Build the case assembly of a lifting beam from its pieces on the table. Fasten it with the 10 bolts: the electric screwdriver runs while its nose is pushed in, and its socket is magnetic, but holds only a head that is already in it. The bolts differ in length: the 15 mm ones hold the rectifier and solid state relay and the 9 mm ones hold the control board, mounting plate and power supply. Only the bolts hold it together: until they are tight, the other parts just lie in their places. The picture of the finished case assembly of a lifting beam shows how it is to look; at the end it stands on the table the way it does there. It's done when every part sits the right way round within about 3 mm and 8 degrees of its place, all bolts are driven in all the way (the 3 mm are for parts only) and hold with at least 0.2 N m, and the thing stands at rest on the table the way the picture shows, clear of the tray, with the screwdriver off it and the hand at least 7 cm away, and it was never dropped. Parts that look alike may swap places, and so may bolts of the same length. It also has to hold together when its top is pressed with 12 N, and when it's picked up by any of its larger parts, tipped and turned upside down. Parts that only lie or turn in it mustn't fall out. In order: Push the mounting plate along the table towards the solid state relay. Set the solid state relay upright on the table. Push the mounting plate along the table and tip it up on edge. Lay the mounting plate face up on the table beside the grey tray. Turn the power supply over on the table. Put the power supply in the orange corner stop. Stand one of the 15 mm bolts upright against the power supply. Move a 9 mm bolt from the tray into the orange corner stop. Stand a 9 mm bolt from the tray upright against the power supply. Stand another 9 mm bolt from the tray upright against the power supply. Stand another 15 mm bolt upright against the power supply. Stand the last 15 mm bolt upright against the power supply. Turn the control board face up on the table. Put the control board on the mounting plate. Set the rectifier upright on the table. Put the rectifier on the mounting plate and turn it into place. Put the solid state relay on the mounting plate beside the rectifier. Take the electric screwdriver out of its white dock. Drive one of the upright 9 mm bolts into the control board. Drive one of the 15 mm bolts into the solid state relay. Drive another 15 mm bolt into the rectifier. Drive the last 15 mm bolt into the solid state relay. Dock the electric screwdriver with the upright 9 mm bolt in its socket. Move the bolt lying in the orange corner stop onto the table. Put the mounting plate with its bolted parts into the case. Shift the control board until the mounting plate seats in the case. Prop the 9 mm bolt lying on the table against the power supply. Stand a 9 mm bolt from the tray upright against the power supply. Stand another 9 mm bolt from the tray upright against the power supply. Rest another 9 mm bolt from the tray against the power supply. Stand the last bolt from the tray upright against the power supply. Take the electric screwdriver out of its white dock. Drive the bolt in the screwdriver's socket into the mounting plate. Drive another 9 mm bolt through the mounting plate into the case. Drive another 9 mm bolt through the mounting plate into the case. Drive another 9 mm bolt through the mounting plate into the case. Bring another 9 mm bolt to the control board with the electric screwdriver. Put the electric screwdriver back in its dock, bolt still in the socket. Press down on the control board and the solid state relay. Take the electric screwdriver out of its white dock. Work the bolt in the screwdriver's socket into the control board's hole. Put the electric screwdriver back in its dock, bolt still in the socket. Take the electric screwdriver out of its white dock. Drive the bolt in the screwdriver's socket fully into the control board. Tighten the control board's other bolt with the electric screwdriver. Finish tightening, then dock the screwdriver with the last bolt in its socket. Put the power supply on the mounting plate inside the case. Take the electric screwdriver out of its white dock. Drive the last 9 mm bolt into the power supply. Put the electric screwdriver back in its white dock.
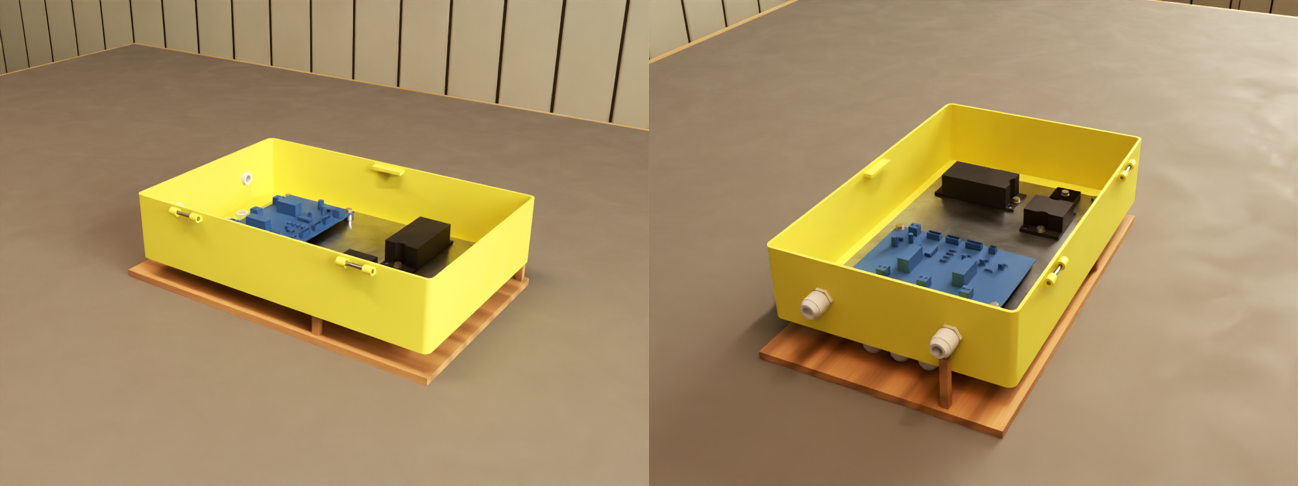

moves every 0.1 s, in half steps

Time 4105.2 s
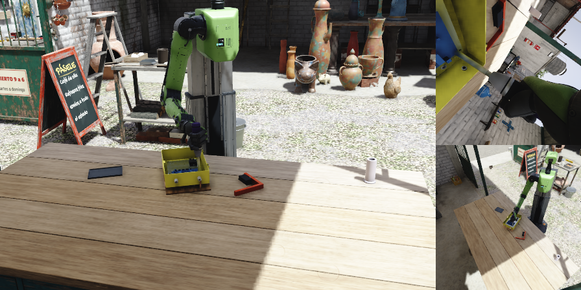C521 R470656659469503405595505469000t537565602i520534573m506533572r491530567e439641781

R493514512491494495500
R492514515488494494500
R491514518488494494500i503511482
R489514519488494494500r498513484
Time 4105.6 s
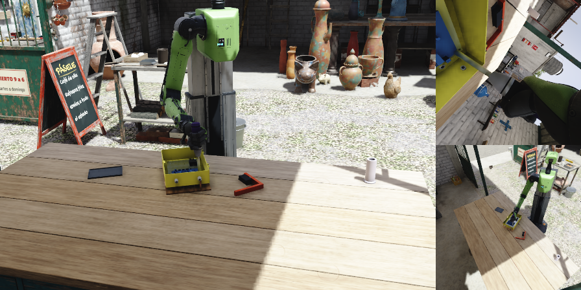C521 R469656660470501405595503470000t537565602i520534573m505533572r491530568e438641781

R487514519488492493500
R488514521486492493500
R487516524486492493500
R485516525486492493500r499512483
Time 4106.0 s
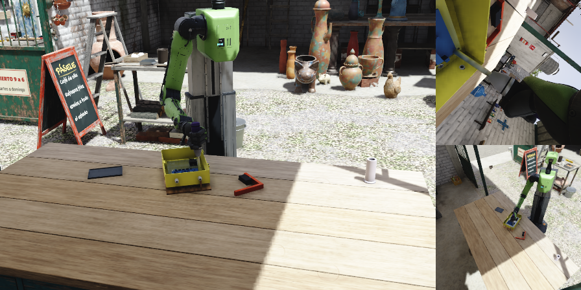C521 R470656661472499404596500472000t537565602i520534573m505534572r491530568e437641782

R484516523486492493500
R485516516
hold
hold
